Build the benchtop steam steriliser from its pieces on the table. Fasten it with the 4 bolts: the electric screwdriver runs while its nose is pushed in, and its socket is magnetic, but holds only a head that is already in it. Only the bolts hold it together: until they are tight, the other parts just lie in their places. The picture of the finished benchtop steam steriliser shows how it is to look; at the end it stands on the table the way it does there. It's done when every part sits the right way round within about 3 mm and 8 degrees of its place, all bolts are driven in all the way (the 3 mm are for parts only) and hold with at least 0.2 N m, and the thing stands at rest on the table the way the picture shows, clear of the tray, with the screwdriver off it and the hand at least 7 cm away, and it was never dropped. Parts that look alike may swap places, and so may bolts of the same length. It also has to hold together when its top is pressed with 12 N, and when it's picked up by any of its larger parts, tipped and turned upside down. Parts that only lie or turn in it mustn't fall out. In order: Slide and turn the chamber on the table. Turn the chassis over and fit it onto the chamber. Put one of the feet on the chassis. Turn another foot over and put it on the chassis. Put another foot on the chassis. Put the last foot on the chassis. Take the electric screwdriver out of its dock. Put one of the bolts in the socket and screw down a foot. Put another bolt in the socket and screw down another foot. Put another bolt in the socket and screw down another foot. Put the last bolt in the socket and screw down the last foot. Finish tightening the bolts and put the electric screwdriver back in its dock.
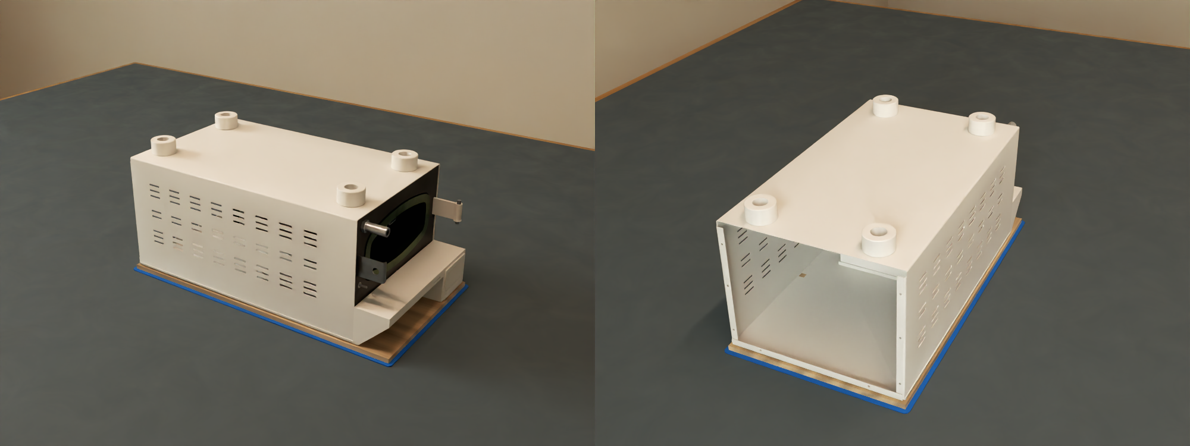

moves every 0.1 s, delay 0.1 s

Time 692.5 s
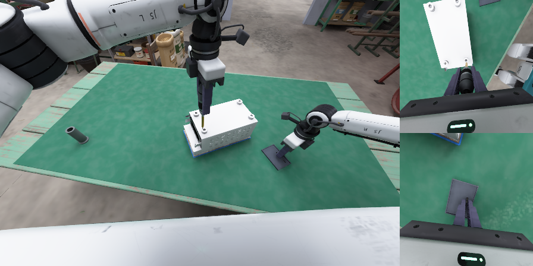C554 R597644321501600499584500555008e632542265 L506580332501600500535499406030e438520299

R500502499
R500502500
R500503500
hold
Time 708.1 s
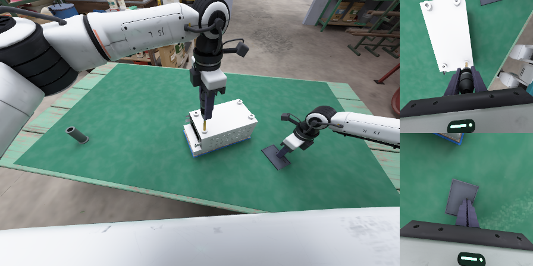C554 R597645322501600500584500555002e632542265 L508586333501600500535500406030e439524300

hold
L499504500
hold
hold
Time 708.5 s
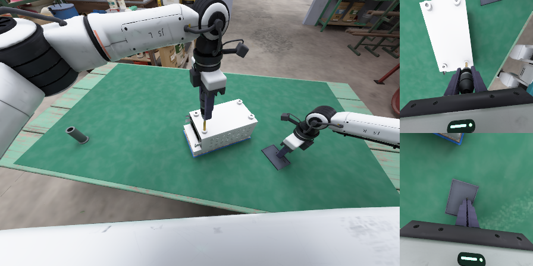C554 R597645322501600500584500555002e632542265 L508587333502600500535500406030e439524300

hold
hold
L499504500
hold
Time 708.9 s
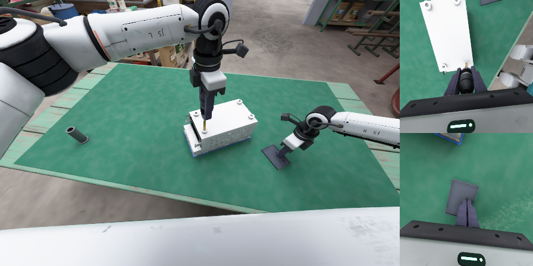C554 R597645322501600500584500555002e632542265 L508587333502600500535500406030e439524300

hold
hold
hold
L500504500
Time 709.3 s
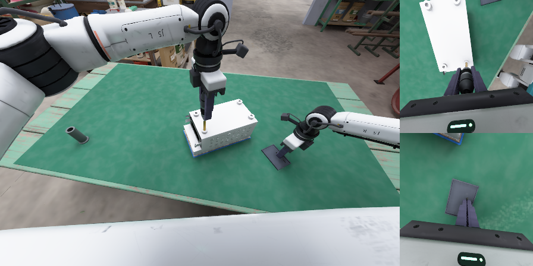C554 R597645322501600500584500555002e632542265 L508587333502600500535500406030e439524300

hold
hold
L499504500
hold
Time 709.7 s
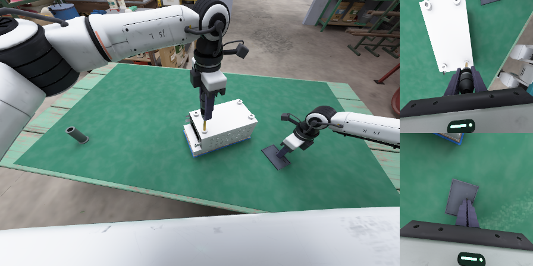C554 R597645322501600500584500555002e632542265 L508587333501600500535500406030e439524300

hold
hold
hold
hold
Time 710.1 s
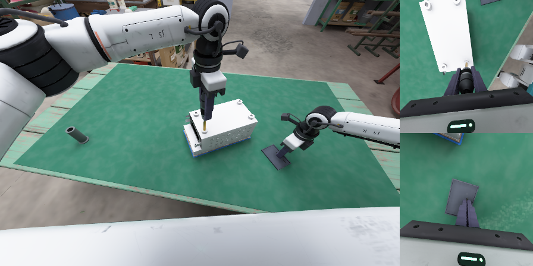C554 R597645322501600500584500555002e632542265 L508587333501600500535500406030e439524300

hold
hold
hold
Le500507501
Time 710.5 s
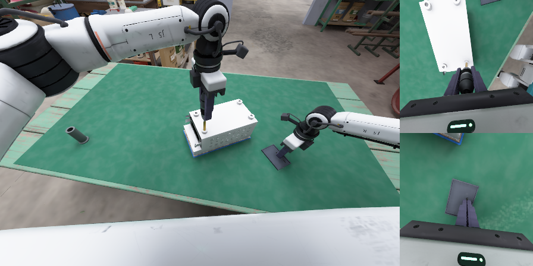C554 R597645322501600500584500555002e632542265 L508587333501600500535500406030e439524300

hold
hold
hold
L499504500
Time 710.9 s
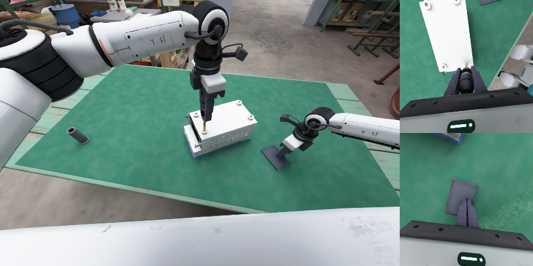C554 R597646322501600500584500555002e632543265 L508588333501600500535500406030e439527300

hold
L499504500
L499505500
hold
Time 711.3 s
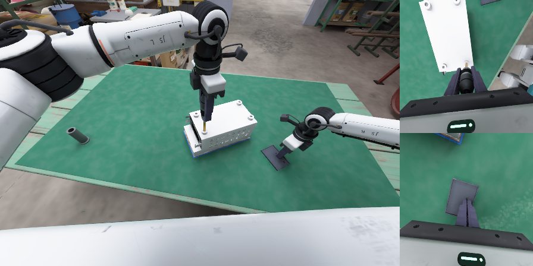C554 R597646321501600500584500555002e632543265 L508589333501600500535500406030e439527300

hold
hold
L499505500
hold
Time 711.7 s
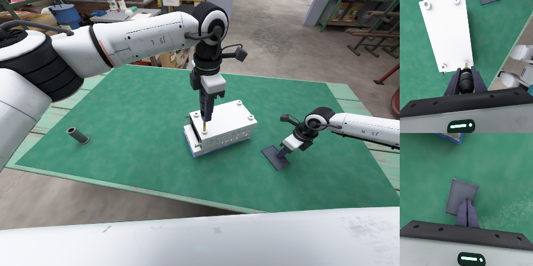C554 R597646322501600500584500555002e632543265 L508589333501600500535500406030e439527300

hold
L499505500
hold
hold
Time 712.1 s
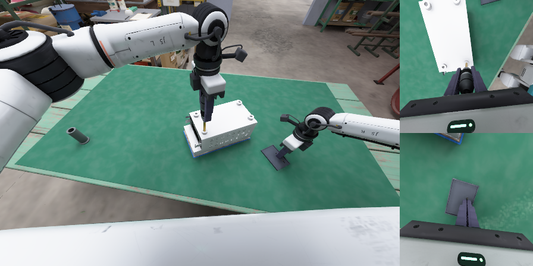C554 R597646322501600500584500555002e632543265 L508589333501600500535500406030e439527301

hold
L499505500
hold
hold
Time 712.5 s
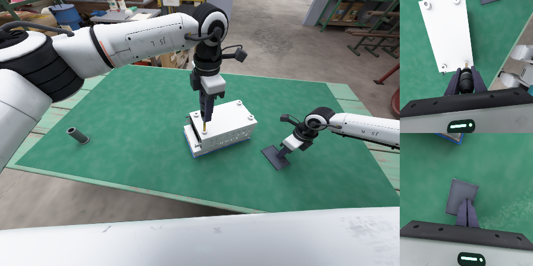C554 R597646322501600500584500555002e632543265 L508589333501600500535500406030e439527301

L499505500
hold
L499506500
hold
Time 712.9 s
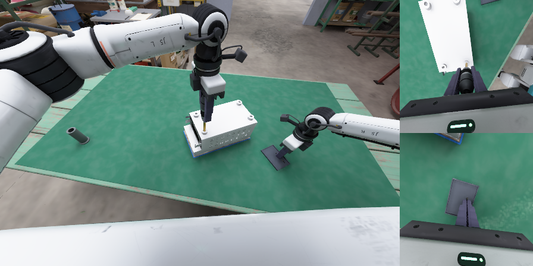C554 R597646322501600500584500555002e632543266 L508590333502600500535500406030e439527301

hold
hold
hold
hold
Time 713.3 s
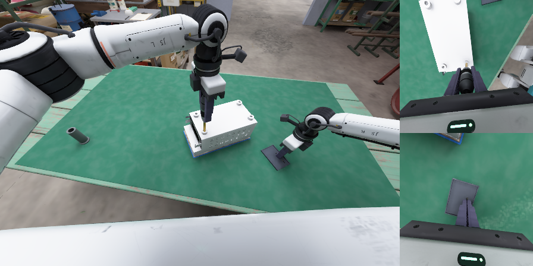C554 R597646322501600500584500555002e632543266 L508590333501600500536500407030e439528301

L499505500
hold
L499506500
hold
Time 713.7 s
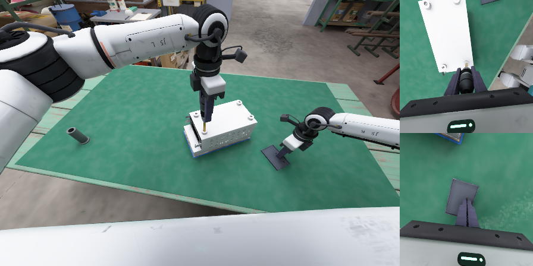C554 R597646322501600500584500555002e632543266 L508590333501600500535500406030e439528301

hold
L499505500
hold
hold
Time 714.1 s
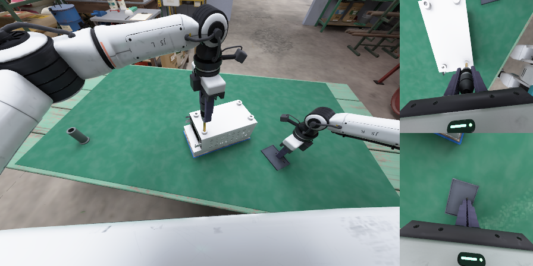C554 R597646322501600500584500555002e632543266 L508590333501600500535500406030e439528301

hold
hold
hold
hold
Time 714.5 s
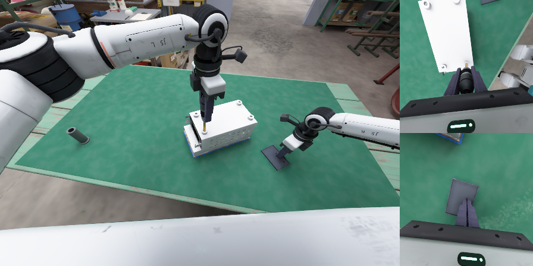C554 R597646322501600500584500555002e632543266 L508590333501600500535500406030e439528301

hold
hold
hold
hold
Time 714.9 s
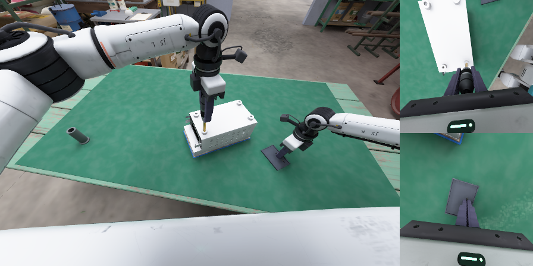C554 R597646322501600500584500555002e632543266 L508590333501600500535500406030e439528301

hold
hold
hold
hold
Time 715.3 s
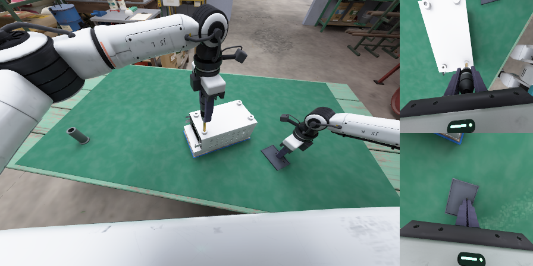C554 R597646322501600500584500555002e632543266 L508590333501600500535500406030e439528301

hold
hold
hold
hold
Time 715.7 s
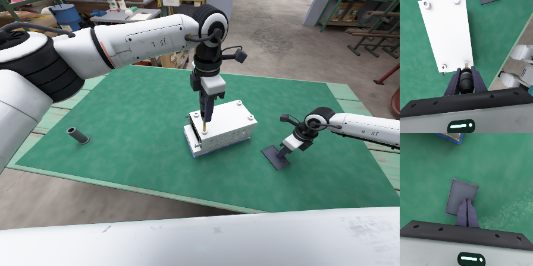C554 R597646322501600500584500555002e632543266 L508590333501600500535500406030e439528301

hold
hold
hold
hold
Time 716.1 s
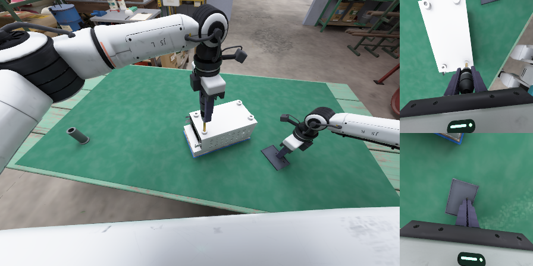C554 R597646322501600500584500555002e632543266 L508590333501600500535500406030e439528301

hold
hold
hold
hold
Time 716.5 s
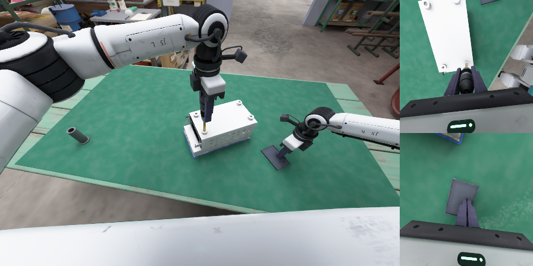C554 R597646322501600500584500555002e632543266 L508590333501600500535500406030e439528301

hold
hold
hold
hold
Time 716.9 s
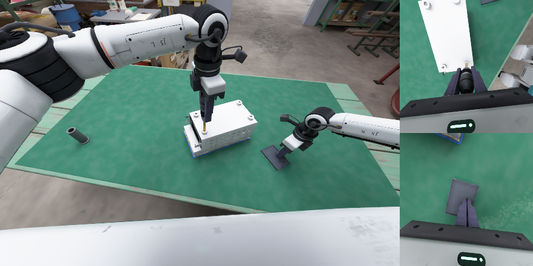C554 R597646322501600500584500555002e632543266 L508590333501600500535500406030e439528301

hold
hold
hold
hold
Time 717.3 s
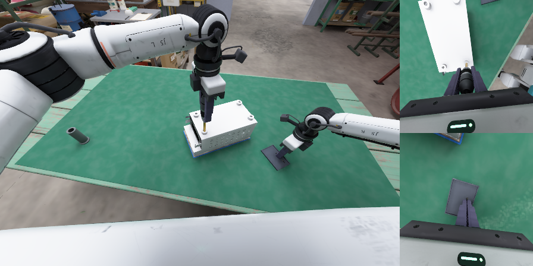C554 R597646322501600500584500555002e632543266 L508590333501600500535500406030e439528301

hold
hold
hold
hold
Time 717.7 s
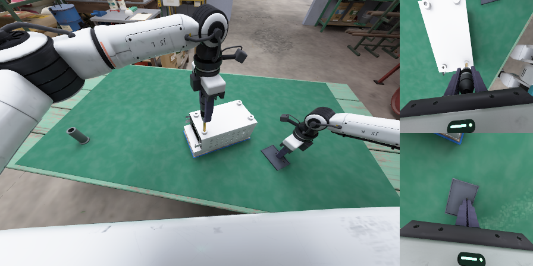C554 R597646322501600500584500555002e632543266 L508590333501600500535500406030e439528301

hold
hold
hold
hold
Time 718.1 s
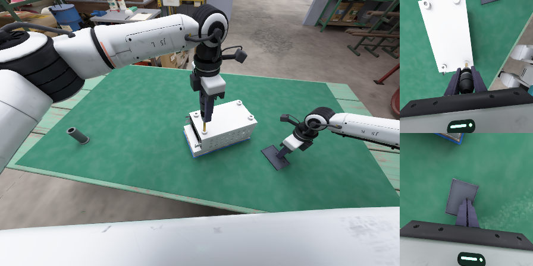C554 R597646322501600500584500555002e632543266 L508590333501600500535500406030e439528301

hold
hold
hold
hold
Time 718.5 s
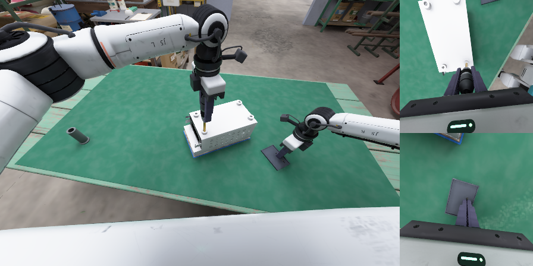C554 R597646322501600500584500555002e632543266 L508590333501600500535500406030e439528301

hold
hold
hold
hold
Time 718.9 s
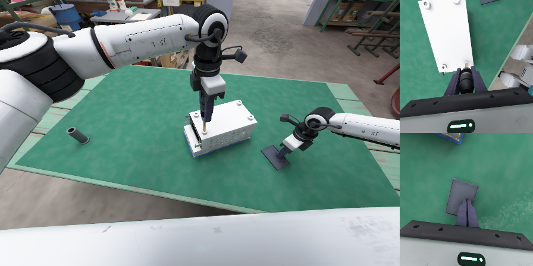C554 R597646322501600500584500555002e632543266 L508590333501600500535500406030e439528301

hold
hold
hold
hold
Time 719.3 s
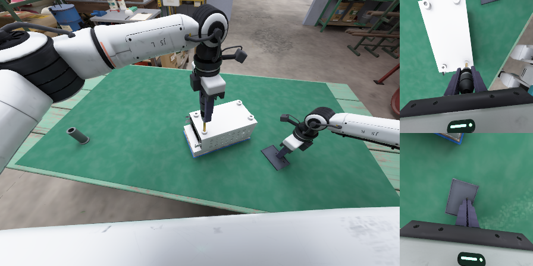C554 R597646322501600500584500555002e632543266 L508590333501600500535500406030e439528301

hold
hold
hold
hold
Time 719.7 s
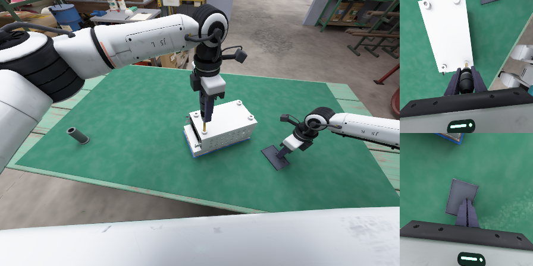C554 R597646322501600500584500555002e632543266 L508590333501600500535500406030e439528301

hold
hold
hold
hold
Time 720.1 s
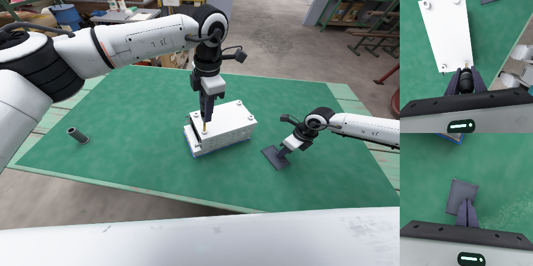C554 R597646322501600500584500555002e632543266 L508590333501600500535500406030e439528301

hold
hold
hold
hold
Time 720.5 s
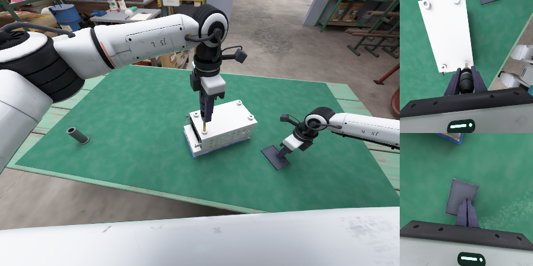C554 R597646322501600500584500555002e632543266 L508590333501600500535500406030e439528301

hold
hold
hold
hold
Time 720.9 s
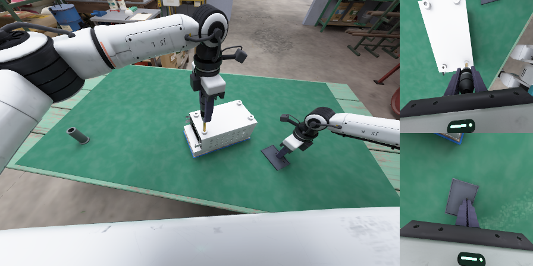C554 R597646322501600500584500555002e632543266 L508590333501600500535500406030e439528301

hold
hold
hold
hold
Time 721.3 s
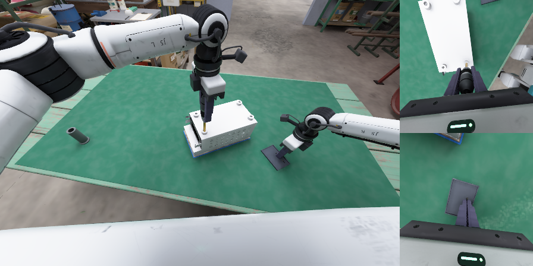C554 R597646322501600500584500555002e632543266 L508590333501600500535500406030e439528301

hold
hold
hold
hold
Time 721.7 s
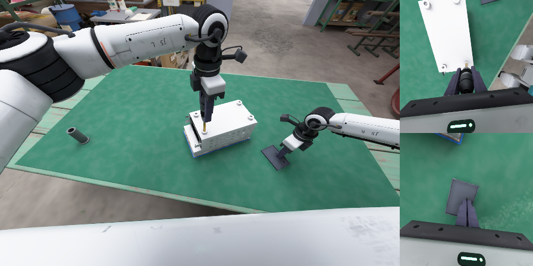C554 R597646322501600500584500555002e632543266 L508590333501600500535500406030e439528301

hold
hold
hold
hold
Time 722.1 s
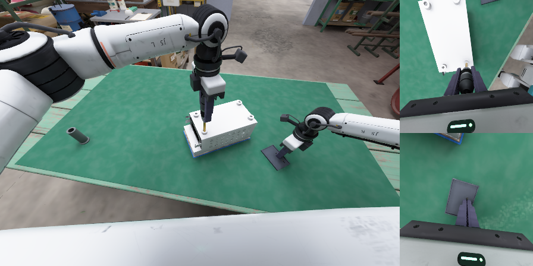C554 R597646322501600500584500555002e632543266 L508590333501600500535500406030e439528301

hold
hold
hold
hold
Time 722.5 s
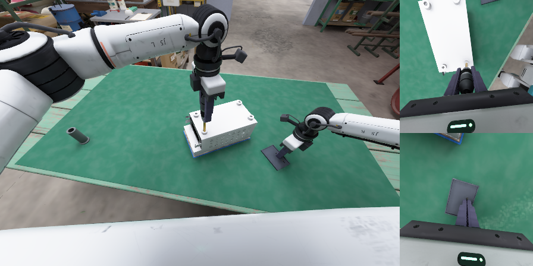C554 R597646322501600500584500555002e632543266 L508590333501600500535500406030e439528301

hold
hold
hold
hold
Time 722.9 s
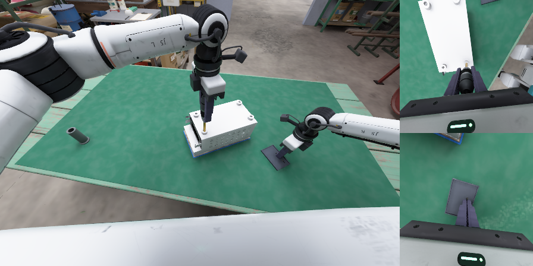C554 R597646322501600500584500555002e632543266 L508590333501600500535500406030e439528301

hold
hold
hold
hold
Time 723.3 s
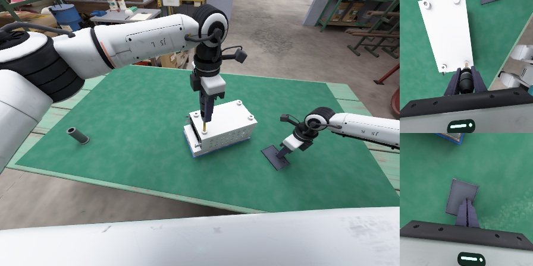C554 R597646322501600500584500555002e632543266 L508590333501600500535500406030e439528301

hold
hold
R498495500501500501500 L499504500
R495485500501499502500 L499501500
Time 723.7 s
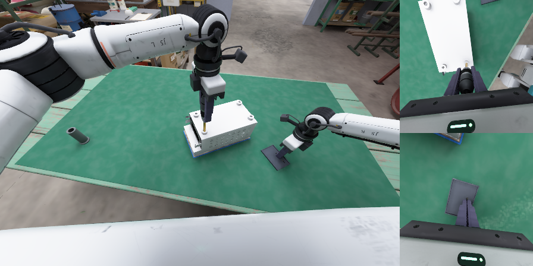C554 R597645321500600500584500555002e632542265 L508590333501600500535500406030e439527300

R485480500504496504500 L499499500
R471484498507493508500 L499498500
R463488497508491511500 L499494500
R459490497509490512500 L499489500
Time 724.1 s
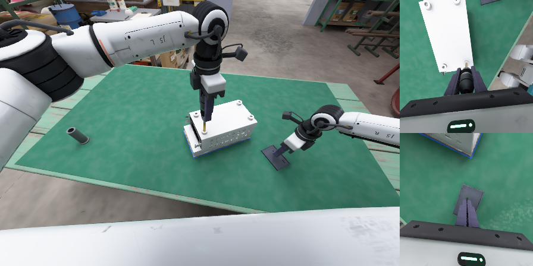C554 R586638320489599508578503563002e634541259 L508588333501600500535499406030e439527300

R458490497509490512500 L500484499499500499500
R458489496510490512500 L501484497499500497500
R459488496510490512500 L502489496497499493500
R459486496509490512500 L504494492495499489500
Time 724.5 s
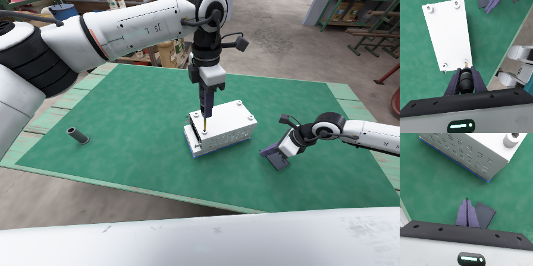C554 R567633319470593520566506575002e636541255 L508582332507600498536495407030e437525300

R458486496509489512500 L505500490494499487500
R458486496509489512500 L505503489493499485500
R458486495509490513500e499500502 L506507488493499484500
R459485495510490513500 L506511487493499484500
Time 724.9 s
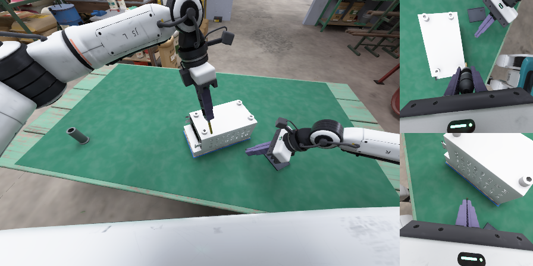C554 R549627317450583525552506585002e636542255 L510584327529595488534479408030e426533299

R461486495510490512500 L505516486493499485500
R462488495509491511500 L504519486494499487500
R468490497507493509500 L503516489495499489500
R478493497505495506500 L502512492496499492500
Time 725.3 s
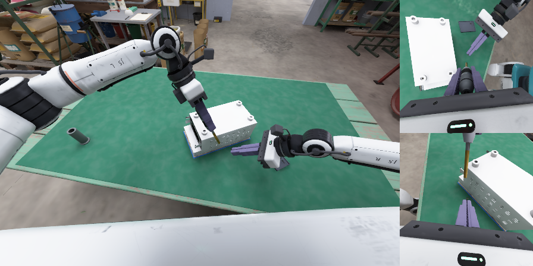C554 R533622315434570528540501592002e635545258 L512592322548586481530464412030e417545295

R488496498503497504500 L501507495498500495500
R495498499
hold
hold
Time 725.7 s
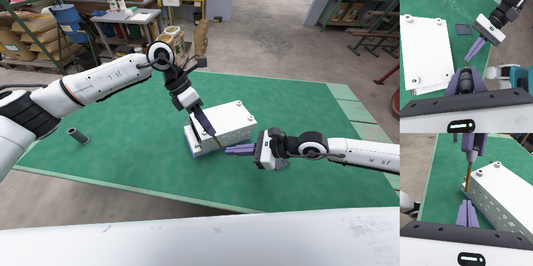C554 R530621314431567528538500593002e634545259 L512594320551583480528461412030e415548294

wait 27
L500500500
L503502500
L507504500
L508504501
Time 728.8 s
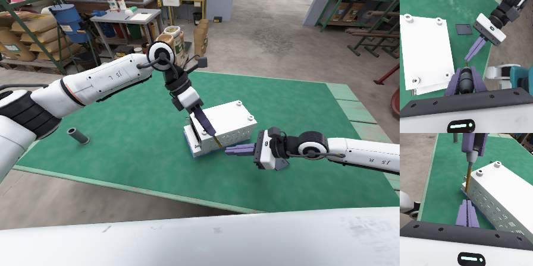C554 R530621314431567528538500593002e634545259 L513594320551583480528461412030e416548294

L507503500
L505501500
hold
hold
